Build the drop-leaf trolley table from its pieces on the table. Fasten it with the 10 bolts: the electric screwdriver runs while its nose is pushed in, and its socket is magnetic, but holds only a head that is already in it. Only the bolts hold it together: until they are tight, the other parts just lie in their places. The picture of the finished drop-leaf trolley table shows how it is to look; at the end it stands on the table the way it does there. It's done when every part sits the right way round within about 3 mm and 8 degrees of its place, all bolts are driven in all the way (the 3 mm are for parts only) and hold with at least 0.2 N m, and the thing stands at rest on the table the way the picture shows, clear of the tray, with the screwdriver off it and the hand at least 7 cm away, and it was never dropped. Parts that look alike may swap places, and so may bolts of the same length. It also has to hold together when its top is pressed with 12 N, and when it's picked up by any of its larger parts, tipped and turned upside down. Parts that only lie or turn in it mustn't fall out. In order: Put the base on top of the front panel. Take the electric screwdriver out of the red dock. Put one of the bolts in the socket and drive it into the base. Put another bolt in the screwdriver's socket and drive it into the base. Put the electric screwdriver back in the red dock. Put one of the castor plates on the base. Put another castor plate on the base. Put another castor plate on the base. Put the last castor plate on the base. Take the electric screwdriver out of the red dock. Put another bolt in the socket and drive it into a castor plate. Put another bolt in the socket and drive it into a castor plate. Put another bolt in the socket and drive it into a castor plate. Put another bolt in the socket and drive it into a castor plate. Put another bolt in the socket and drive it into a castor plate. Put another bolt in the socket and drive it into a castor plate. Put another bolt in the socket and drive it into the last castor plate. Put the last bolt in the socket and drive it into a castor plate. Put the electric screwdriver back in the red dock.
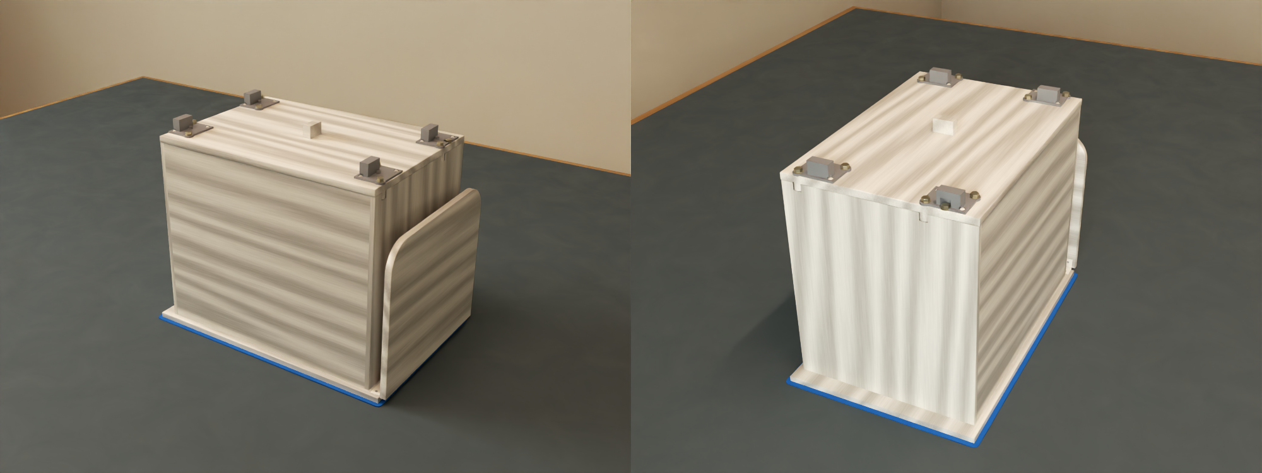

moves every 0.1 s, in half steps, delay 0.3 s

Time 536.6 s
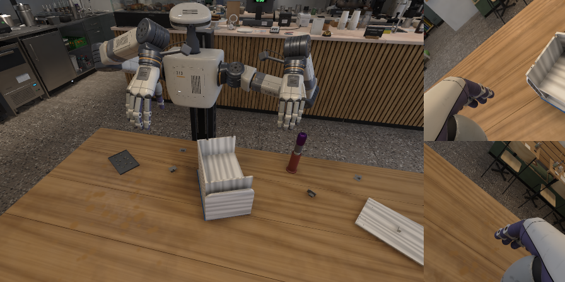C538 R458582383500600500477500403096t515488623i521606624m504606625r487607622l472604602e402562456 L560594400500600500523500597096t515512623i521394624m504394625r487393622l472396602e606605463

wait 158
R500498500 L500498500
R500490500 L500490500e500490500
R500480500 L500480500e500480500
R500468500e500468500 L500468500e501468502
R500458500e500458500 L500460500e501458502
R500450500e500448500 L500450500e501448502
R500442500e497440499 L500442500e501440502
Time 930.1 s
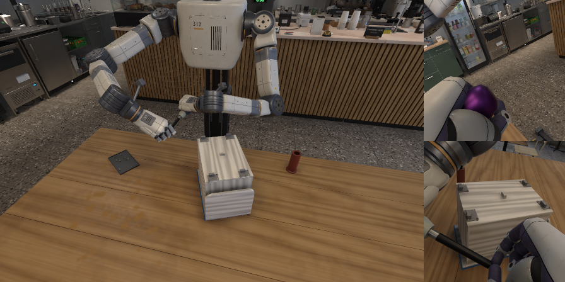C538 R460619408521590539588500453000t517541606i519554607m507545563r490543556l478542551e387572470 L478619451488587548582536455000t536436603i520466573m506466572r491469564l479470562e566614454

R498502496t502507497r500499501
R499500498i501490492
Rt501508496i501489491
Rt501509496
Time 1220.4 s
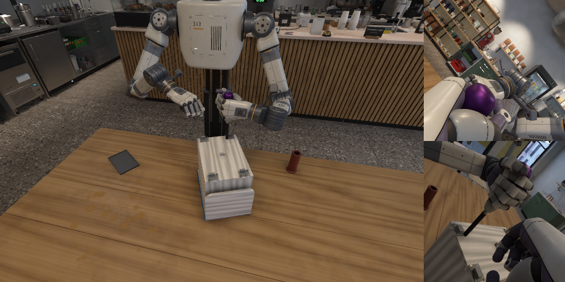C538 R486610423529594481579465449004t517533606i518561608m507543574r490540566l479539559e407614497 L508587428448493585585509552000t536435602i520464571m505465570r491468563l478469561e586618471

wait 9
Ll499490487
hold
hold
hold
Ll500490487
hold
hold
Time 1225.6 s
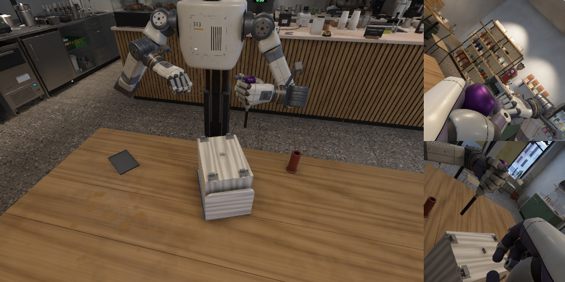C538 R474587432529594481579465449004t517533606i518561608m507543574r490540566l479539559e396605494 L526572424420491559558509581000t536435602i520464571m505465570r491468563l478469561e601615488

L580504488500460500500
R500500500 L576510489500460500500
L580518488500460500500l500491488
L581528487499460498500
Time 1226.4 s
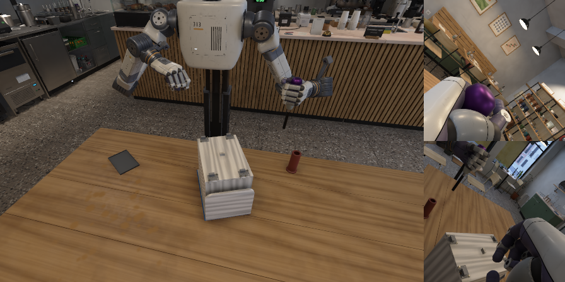C538 R473586433529594481579465449004t517533606i518561608m507543574r490540566l479539559e396605494 L560575416401491506506509599000t536435602i520464571m505465570r491468563l479469561e599616514

L553558492499460498500
L540558496499462498500m502489487
L527554497500464500500e454504539
L514548498500472500500l500491489e471496539
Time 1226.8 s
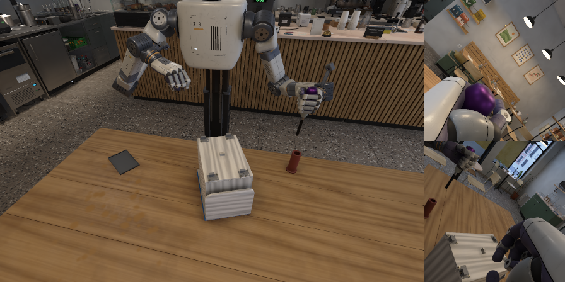C538 R474586433529594481579465449004t517533606i518561608m507543574r490540566l479539559e396605494 L574586413403491479478509597000t536435602i520464571m505465570r491468563l479469561e589619522

L504546500502482499500e489492531
L500542500e500492522
L498538501e511490515
L498526501l499491489
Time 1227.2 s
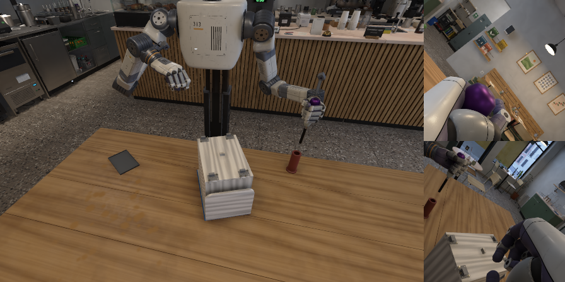C538 R473586433529594481579465449004t517533606i518561608m507543574r490540566l479539559e396605494 L580596412410490458457510590000t536435602i520464571m506465570r491468563l479469561e582619529

L500512500e507496506
hold
hold
hold
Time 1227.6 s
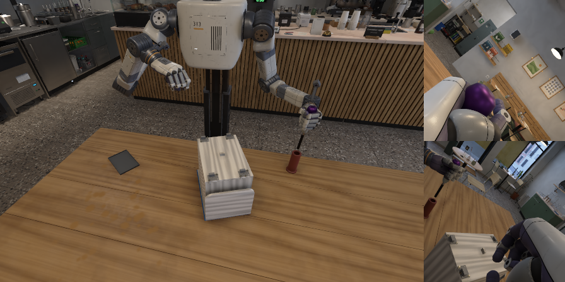C538 R474586433529594481579465449004t517533606i518561608m507543574r490540566l479539559e396605494 L580603412411490456455509589000t536435602i520464571m506465570r491468563l478469561e583618531

hold
Lm501489487
L498502501l500491488
L499506503e504496505
L499510503502498499500
L501512502e507496506
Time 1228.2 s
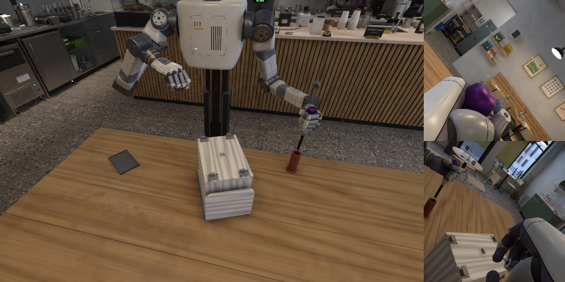C538 R474586433529594481579465449004t517533606i518561608m507543574r490540566l479539559e396605494 L580603412411490456456509589000t536435602i520464571m506465570r491468563l478469561e583618531

L498512501
L498510501e508496503
L498510501
L500512500501500497500e507496501
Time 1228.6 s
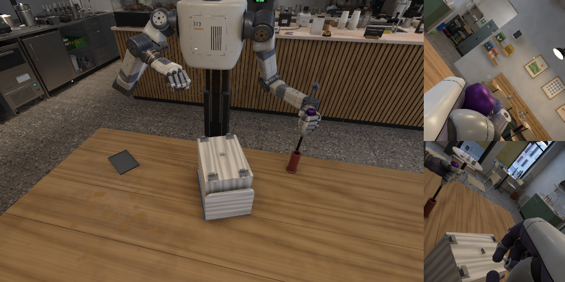C538 R474586433529594481579465449004t517533606i518561608m507543574r490540566l479539559e396605494 L580606412411491455455508589000t536435602i520464571m506465570r491468563l478469561e584617532

L500512500
L500510500
L498510501
L498512501l501491488
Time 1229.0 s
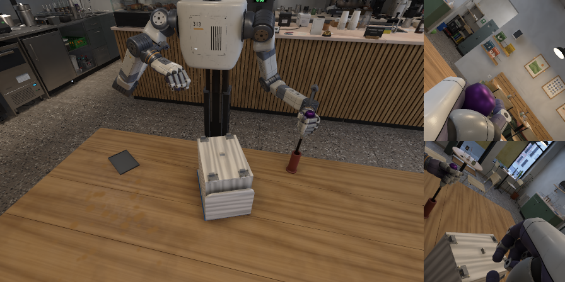C538 R474586433529594481579465449004t517533606i518561608m507543574r490540566l479539559e396605494 L579608412411491455455509589000t536435602i520464571m506465570r491468563l478469561e584617532

L500512500
L500512500i501493483
L500508500
hold
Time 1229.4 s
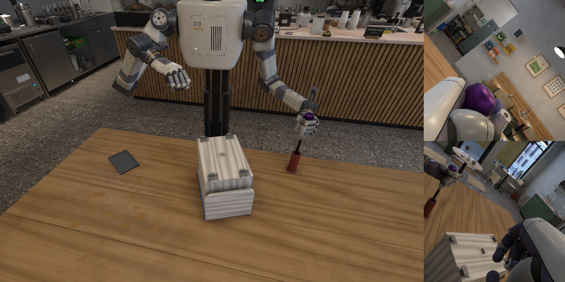C538 R474586433529594481579465449004t517533606i518561608m507543574r490540566l479539559e396605494 L579611412411491455455509589000t536435602i520464571m506465570r491468563l478469561e583618531

hold
L499500503
hold
L500502500l500491488
L500518500
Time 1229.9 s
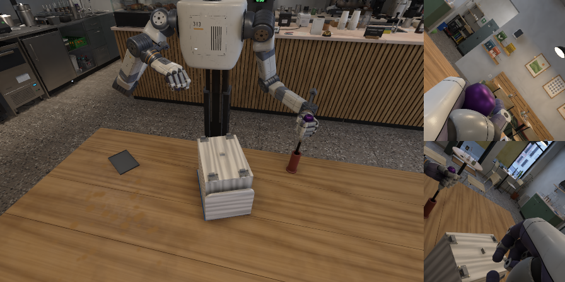C538 R474586433529594481579465449004t517533606i518561608m507543574r490540566l479539559e396605494 L579612412411491455455509589000t536435602i520464571m506465570r491468563l479469561e582618531

L500536500m500490487
L500554500
L499558498
L499554498e487510486
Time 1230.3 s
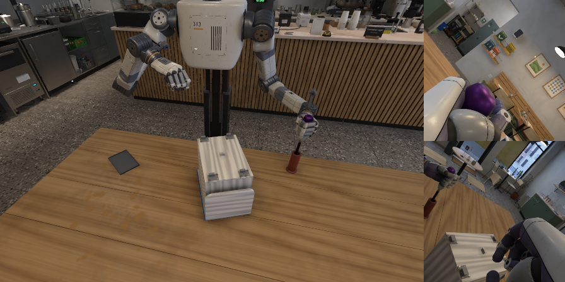C538 R474586433529594481579465449004t517533606i518561608m507543574r490540566l479539559e396605494 L579614412411491455455509589000t536435602i520464571m506465570r491468563l478469561e581619530

L500542500m501490487l500491489
L500526500
hold
hold
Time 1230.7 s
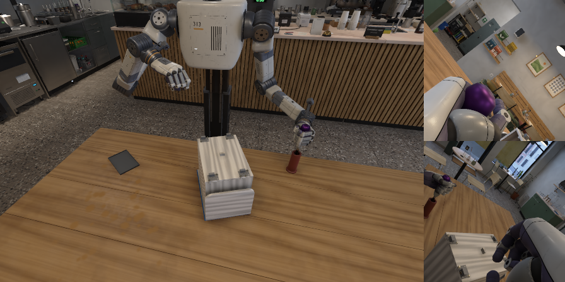C538 R473586433529594481579465449004t517533606i518561608m507543574r490540566l479539559e396605494 L579625412411491455455509589000t536435602i520464571m505465570r491468563l478469561e577621527

Lm502490487
hold
L500500500
L501504502
L501508502
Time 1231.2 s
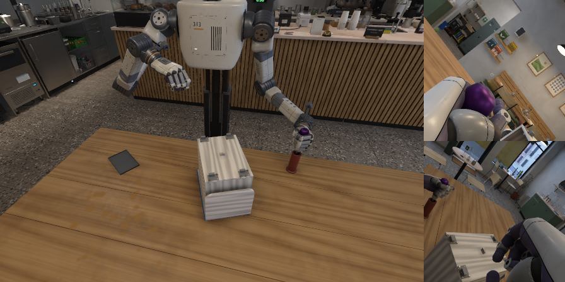C538 R474586433529594481579465449004t517533606i518561608m507543574r490540566l479539559e396605494 L579628412411491455455509589000t536435602i520464571m505465570r491468563l478469561e577621527

L500510500i502493482
L498512501
L498512501
L500512500
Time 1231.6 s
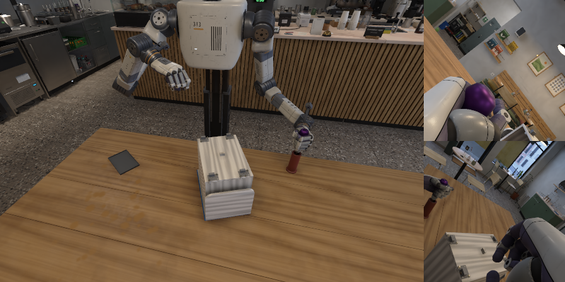C538 R474586433529594481579465449004t517533606i518561608m507543574r490540566l479539559e396605494 L579629412411491455455509589000t536435602i520464571m505465570r491468563l478469561e577622526

L500510500
L500512500
L500512500
L501512502
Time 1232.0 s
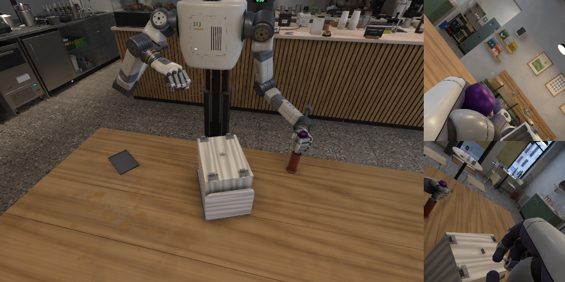C538 R474586433529594481579465449004t517533606i518561608m507543574r490540566l479539559e396605494 L579632412411491455455509589000t536435602i520464571m505465570r491468563l478469561e576622525

L501498502
hold
hold
hold
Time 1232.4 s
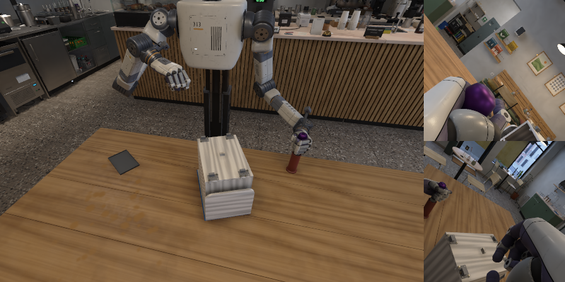C538 R473586433529594481579465449004t517533606i518561608m507543574r490540566l479539559e396605494 L579633411411491456455509589000t536435602i520464571m506465570r491468563l478469561e576622525

L501498502
Ll499491488
Li502493483
L499502498
L499504494
L502504495
L507504497
L509504501l500491489
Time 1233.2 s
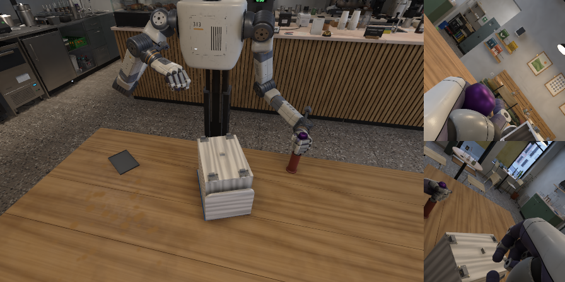C538 R474586433529594481579465449004t517533606i518561608m507543574r490540566l479539559e396605494 L579633411411491456455509589000t536435602i520464571m506465570r491468563l478469561e576622524

L510504504
L509502507
L507504510l500491488
L503504512
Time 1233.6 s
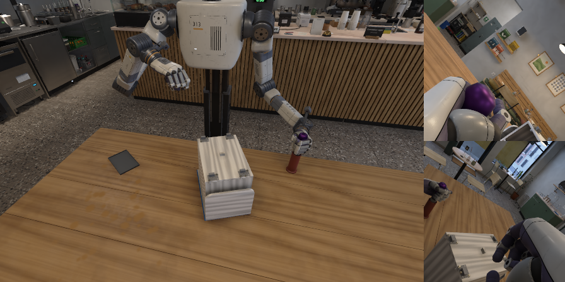C538 R473586433529594481579465449004t517533606i518561608m507543574r490540566l479539559e396605494 L579633411411491455454508589000t536435602i520464571m506465570r491468563l478469561e576622524

L500504511
L497504508i501493483
L493504505
L496504500r498491492
